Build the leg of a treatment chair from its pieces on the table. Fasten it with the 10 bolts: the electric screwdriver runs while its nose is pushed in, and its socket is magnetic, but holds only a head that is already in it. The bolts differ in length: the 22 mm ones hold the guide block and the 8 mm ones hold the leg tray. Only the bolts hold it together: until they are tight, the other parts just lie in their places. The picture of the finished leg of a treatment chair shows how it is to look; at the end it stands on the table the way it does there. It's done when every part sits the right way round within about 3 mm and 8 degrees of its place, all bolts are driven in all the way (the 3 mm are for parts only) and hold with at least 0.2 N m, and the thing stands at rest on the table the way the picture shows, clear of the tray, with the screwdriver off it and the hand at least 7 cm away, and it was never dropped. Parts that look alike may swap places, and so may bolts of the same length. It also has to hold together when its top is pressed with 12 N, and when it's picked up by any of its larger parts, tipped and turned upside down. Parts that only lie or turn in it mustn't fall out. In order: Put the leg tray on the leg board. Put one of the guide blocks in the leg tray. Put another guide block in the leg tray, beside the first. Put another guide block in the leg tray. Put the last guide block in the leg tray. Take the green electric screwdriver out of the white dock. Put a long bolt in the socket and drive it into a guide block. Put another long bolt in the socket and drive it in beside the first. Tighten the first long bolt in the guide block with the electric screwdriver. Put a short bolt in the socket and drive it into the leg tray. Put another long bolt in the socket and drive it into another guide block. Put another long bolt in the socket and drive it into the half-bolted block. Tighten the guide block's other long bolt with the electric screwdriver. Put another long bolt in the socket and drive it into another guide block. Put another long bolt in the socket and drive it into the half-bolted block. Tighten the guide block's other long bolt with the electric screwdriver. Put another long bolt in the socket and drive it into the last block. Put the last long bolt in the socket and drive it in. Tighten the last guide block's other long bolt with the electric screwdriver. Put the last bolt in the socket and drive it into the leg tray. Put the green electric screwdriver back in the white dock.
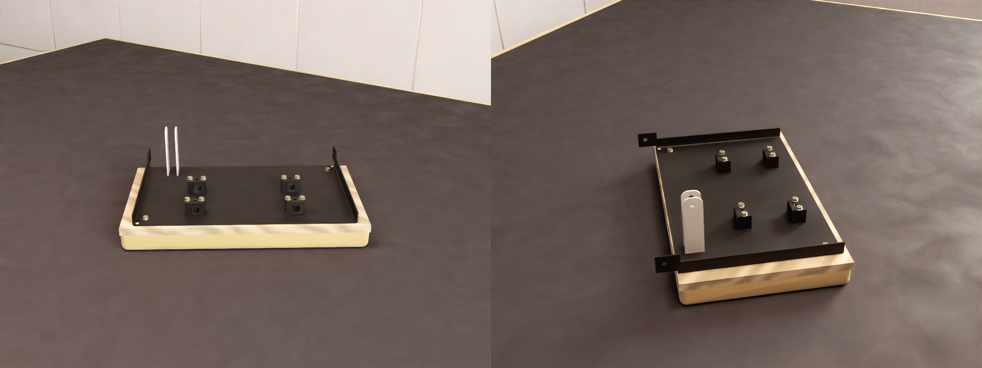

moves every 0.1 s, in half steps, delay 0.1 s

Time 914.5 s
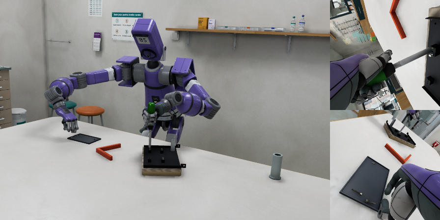C513 R382633659500600500584500446003t517533606i518560608m506543574r490540566e372576740 L489600593503533406600490500000t566405579i521469572m505472560r490475554e564597685

L500500498
hold
L500500500
L500500502
hold
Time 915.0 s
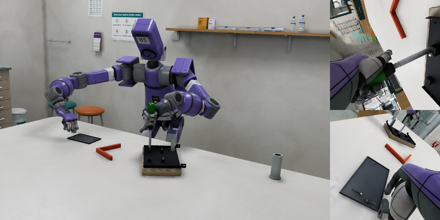C513 R382633659500600500584500446003t517533606i518560608m506543574r490540566e372576740 L489600593503534406600490500000t566405579i521469572m505472560r490475554e564597685

hold
hold
hold
hold
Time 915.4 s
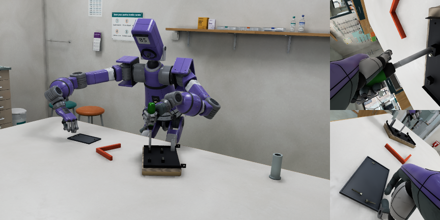C513 R382633659500600500584500446003t517533606i518560608m506543574r490540566e372576740 L489600593503533406600490500000t566405579i521469572m505472560r490475554e564597685

hold
hold
hold
hold
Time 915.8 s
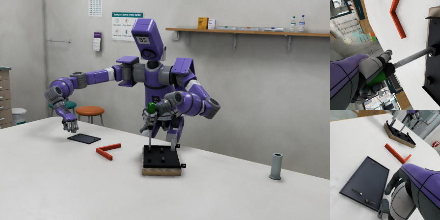C513 R382633659500600500584500446003t517533606i518560608m506543574r490540566e372576740 L489600593503533406600490500000t566405579i521469572m505472560r490475554e564597685

hold
hold
hold
hold
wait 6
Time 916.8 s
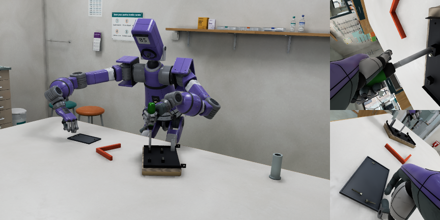C513 R382633659500600500584500446003t517533606i518560608m506543574r490540566e372576740 L489600593503533406600490500000t566405579i521469572m505472560r490475554e564597685

hold
hold
hold
hold
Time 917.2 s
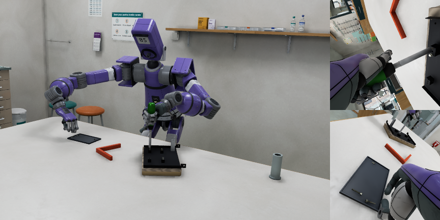C513 R382633659500600500584500446003t517533606i518560608m506543574r490540566e372576740 L489600593503533406600490500000t566405579i521469572m505472560r490475554e564597685

L500500498
hold
L500500498
hold
